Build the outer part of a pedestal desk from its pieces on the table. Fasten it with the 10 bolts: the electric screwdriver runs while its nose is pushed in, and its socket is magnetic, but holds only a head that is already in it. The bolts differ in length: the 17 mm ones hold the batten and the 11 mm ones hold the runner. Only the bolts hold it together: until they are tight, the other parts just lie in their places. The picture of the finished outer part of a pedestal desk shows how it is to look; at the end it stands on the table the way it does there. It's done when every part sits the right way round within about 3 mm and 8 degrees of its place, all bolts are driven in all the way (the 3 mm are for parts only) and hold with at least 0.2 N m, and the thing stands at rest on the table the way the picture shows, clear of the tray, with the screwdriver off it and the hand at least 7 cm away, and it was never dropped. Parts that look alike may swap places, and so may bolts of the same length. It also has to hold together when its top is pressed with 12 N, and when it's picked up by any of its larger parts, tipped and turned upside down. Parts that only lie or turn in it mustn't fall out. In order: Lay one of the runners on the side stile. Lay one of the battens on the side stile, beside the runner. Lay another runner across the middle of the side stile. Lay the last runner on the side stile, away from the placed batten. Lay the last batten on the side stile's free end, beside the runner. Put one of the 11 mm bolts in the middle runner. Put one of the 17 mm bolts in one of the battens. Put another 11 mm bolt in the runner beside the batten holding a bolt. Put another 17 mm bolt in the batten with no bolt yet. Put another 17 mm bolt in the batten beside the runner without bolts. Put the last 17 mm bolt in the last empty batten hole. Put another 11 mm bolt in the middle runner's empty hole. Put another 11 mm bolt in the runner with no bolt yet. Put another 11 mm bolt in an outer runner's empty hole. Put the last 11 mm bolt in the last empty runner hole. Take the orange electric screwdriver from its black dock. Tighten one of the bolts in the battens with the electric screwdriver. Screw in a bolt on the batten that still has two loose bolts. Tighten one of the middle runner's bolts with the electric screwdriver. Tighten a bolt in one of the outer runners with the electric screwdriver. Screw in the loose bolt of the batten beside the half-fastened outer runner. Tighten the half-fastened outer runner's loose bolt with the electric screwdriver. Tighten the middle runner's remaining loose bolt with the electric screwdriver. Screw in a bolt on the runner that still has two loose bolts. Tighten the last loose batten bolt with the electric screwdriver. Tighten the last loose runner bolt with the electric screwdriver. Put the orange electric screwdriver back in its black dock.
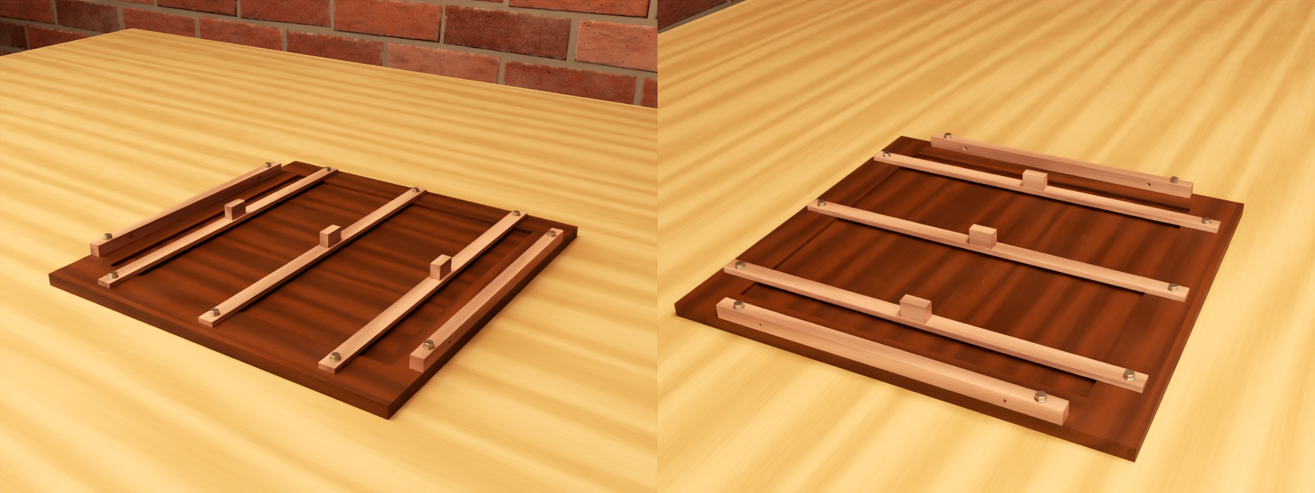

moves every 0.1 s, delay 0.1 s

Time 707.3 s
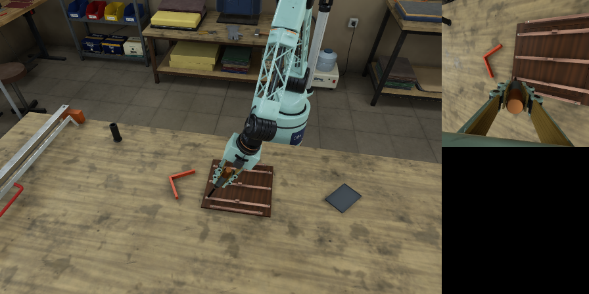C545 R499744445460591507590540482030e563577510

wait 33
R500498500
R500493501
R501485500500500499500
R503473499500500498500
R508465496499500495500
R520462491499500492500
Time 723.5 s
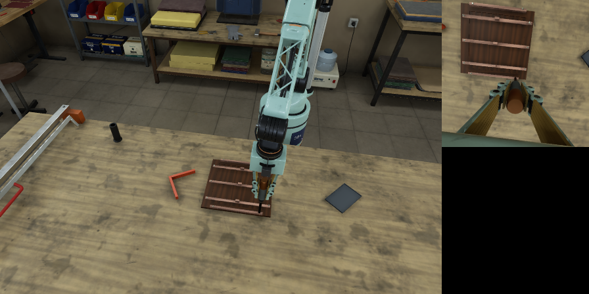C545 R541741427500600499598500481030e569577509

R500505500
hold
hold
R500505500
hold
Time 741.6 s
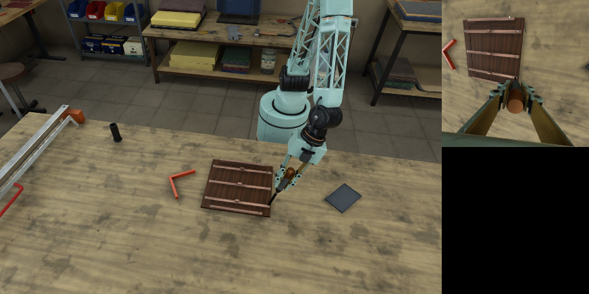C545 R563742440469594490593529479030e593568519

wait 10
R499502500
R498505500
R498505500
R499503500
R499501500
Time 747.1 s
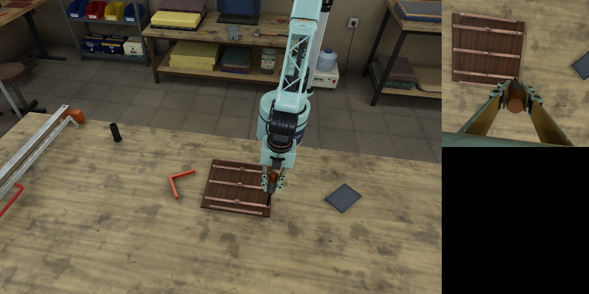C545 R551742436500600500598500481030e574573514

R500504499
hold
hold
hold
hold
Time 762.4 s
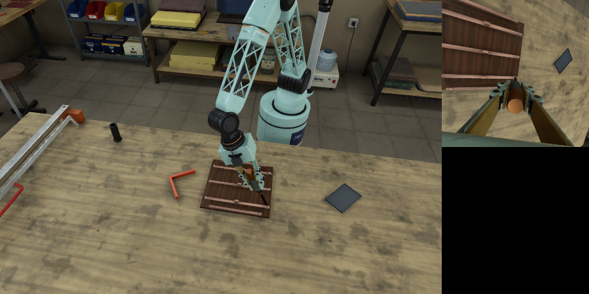C545 R535741439539592491590460482030e547579516

R519476502506500513500
R527477505508500517500
R530483508508499518500
R532488511509499518500
R532493514509499518500
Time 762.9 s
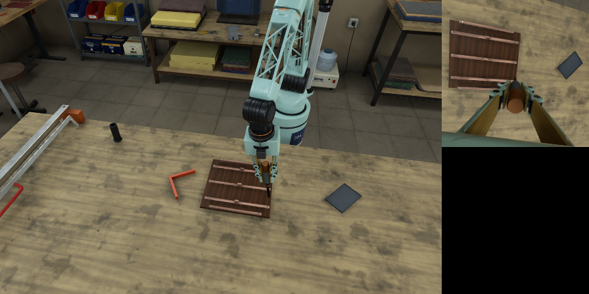C545 R547732442514599502597487479030e566571521

R532498513508499517500
R531503511508498517500
R528509510508498516500
R523514509508499515500
R513515506505499509500
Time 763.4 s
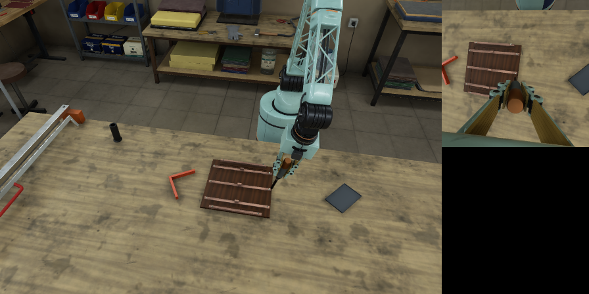C545 R563734448482597516596521482030e586568519

R505512503503499503500
R500506502
hold
hold
hold
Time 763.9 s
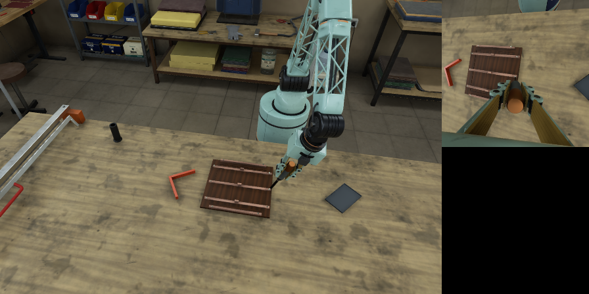C545 R565738449477595519595527483030e591571513

R500499500500500501500
hold
hold
hold
hold
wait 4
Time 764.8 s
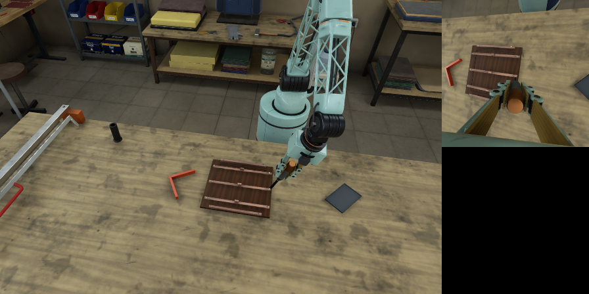C545 R565738449476595519595528483030e591571513

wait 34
R500501501
R499503502
R499505503
R499505503
R499505503
R499504502
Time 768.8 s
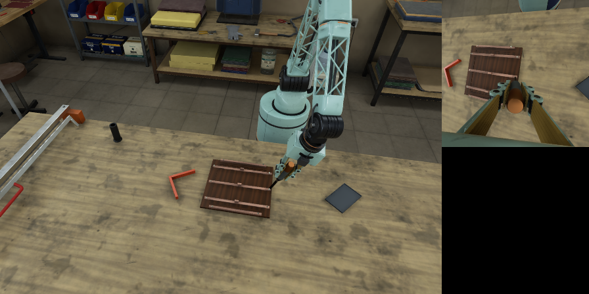C545 R565740451476595519595528483030e591572512

R500503501
R500501501
hold
R500499500
hold
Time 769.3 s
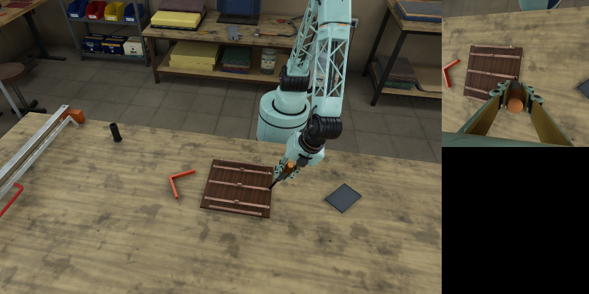C545 R564742451476595519595528483030e591572512

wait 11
R500500500
hold
R501500500500500501500
hold
hold
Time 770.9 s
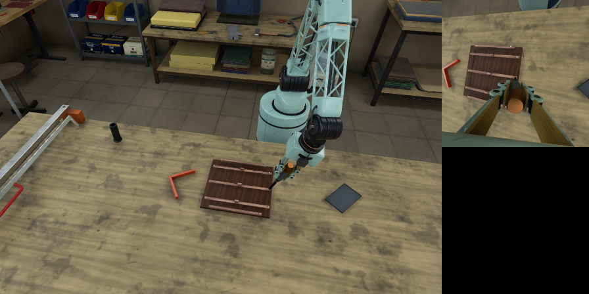C545 R565742451475595519594528483030e591572511

hold
hold
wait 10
R499501500
R499505501
R499506501
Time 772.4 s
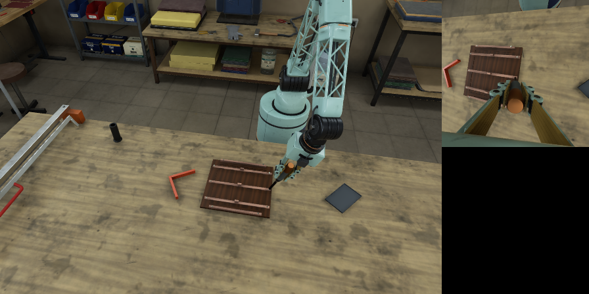C545 R564743451475595519594528483030e591573510

hold
hold
R500500500
R500499500
hold
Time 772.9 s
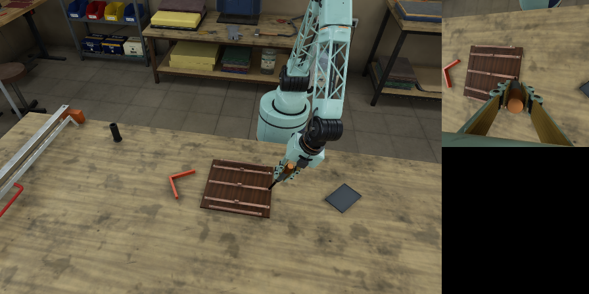C545 R564743451474595520594529483030e591573510

hold
hold
hold
hold
hold
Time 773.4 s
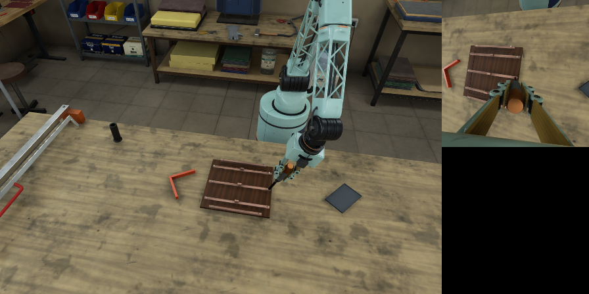C545 R564743451475595520594529483030e591573510

R497498502498500497500
R494495505496500494500
R492495507494500492500
R491496508494500493500
R491497507495500493500
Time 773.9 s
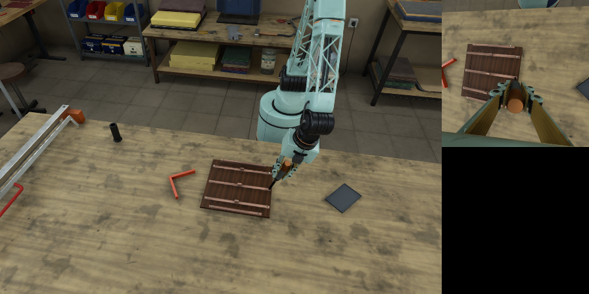C545 R562742454482597513596520482030e586569519

R491497507495501493500
R491497506495501493500
R491497507495500493500
R491498508495500494500
R491498508495500494500
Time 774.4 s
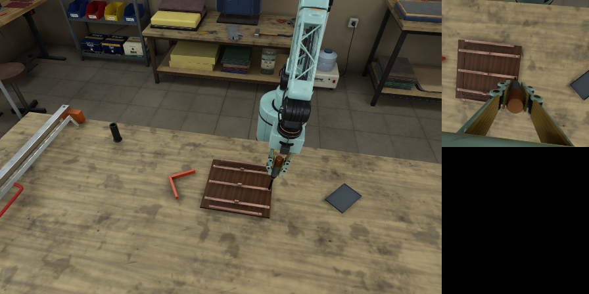C545 R557741457494600504598507481030e580566526

R494499505497500496500
R497500502
hold
R500500500
hold
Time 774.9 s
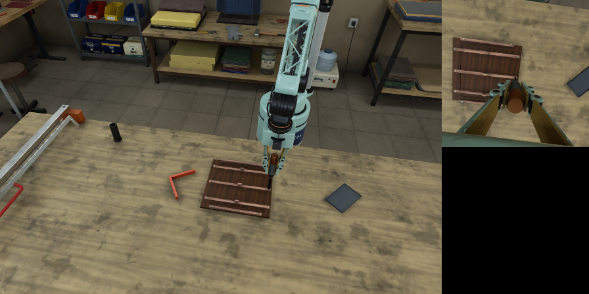C545 R555741459500600500598500480030e577565530

hold
hold
hold
hold
R500500500
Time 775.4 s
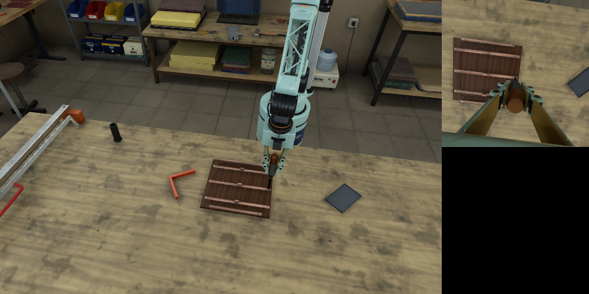C545 R555741459500600500598500480030e577564530

R500502500
R501505500
R501507500
hold
R500504500
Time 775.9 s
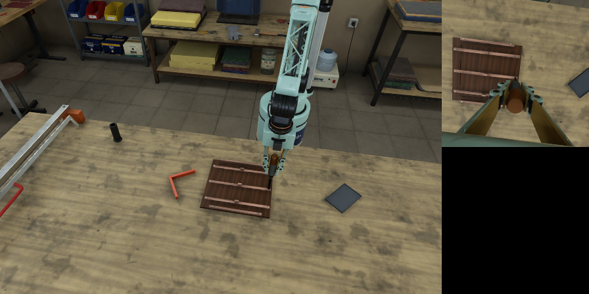C545 R555742459500600500598500480030e577565529

hold
R500504500
hold
hold
hold
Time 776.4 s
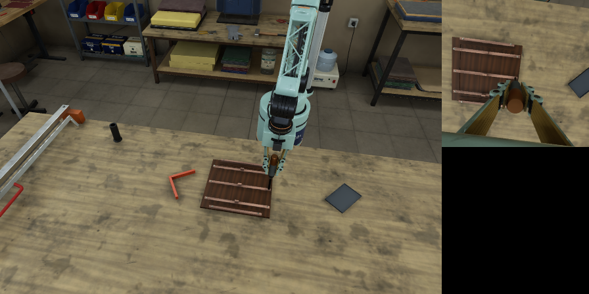C545 R555742459500600500598500480030e577565528

hold
R500504500
hold
R500504500
hold
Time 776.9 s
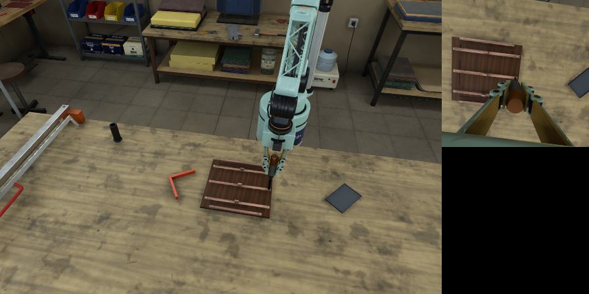C545 R555742459500600500598500480030e576565528

hold
R500505501
hold
hold
hold
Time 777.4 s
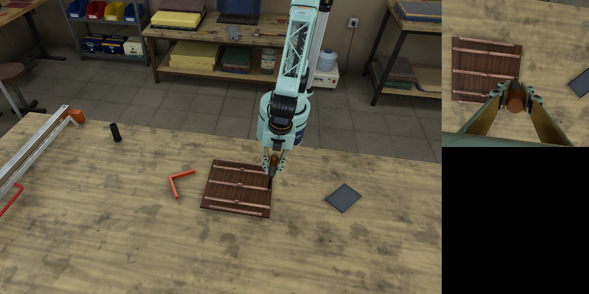C545 R555743459500600499598500480030e576565528

hold
hold
R500504500
hold
hold
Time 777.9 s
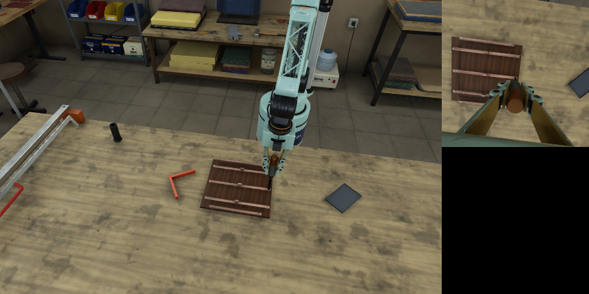C545 R555743459500600500598500480030e576565528

hold
hold
hold
R500504500
hold
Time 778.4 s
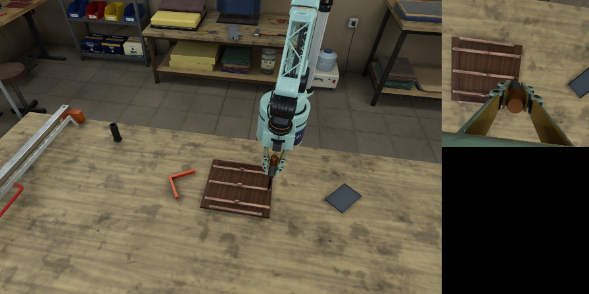C545 R555743459500600500598500480030e576565528

hold
hold
R500504500
hold
R500504500
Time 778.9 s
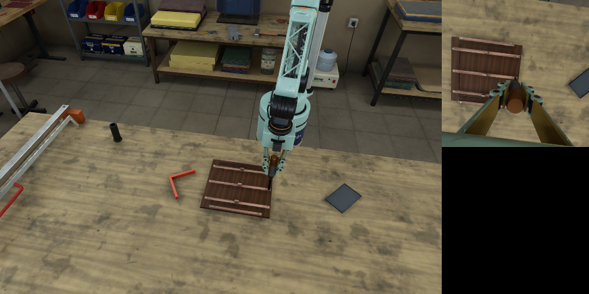C545 R555743459500600500598500480030e576565528

hold
hold
hold
R500504501
hold
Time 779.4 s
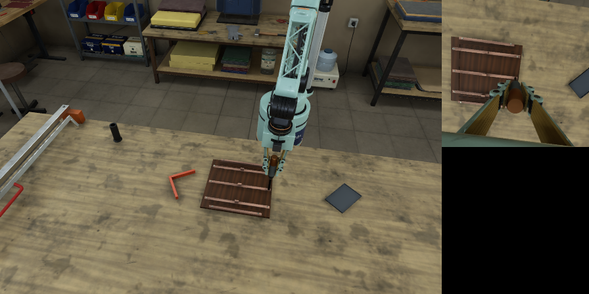C545 R555743459500600500598500480030e576565528

hold
hold
hold
hold
hold
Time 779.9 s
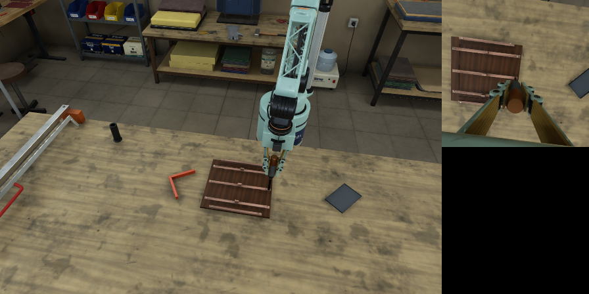C545 R555743459500600499598500480030e576565528

R500503500500500500500
hold
R500502500
R500499500
R499496500500500499500
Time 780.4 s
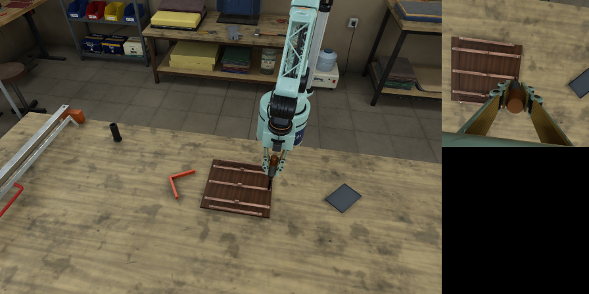C545 R555743459500600500598500480030e576565528

R494498501499500496500
R489499502498500493500
R485499503498500491500
R485499503498501491500
R485500503499501492500
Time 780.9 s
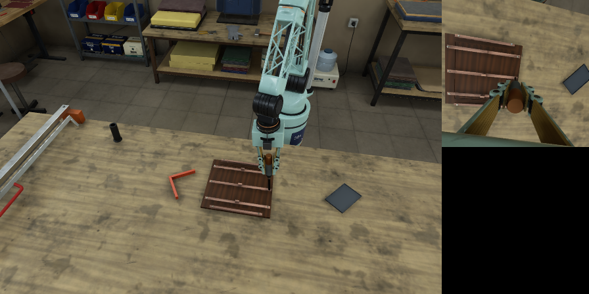C545 R549742460516599496597483481030e567566529

R486500504499500493500
R486502503499500493500
R486502503498500492500
R487502502498500492500
R489502502498500493500
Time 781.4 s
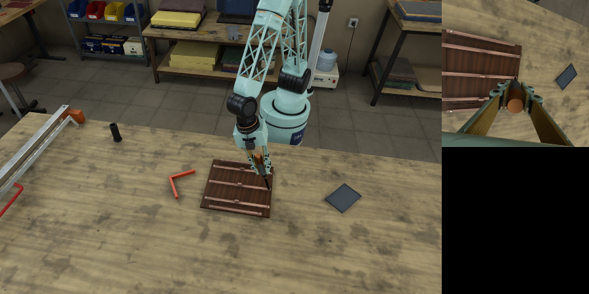C545 R542743461533594493592466482030e554571527

R492502502498500494500
R492502502499500495500
R495498501
R497495500
hold
